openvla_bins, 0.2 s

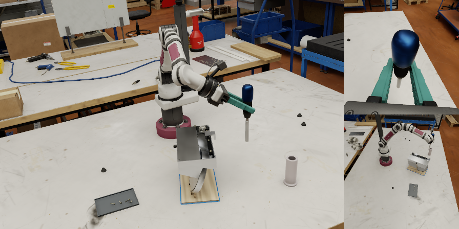R 248 -23 1105, 89 40 24, 5 44 -90, 29. Camera 818, -10 -89 -45

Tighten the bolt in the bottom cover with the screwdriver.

96 115 136 129 136 132 1
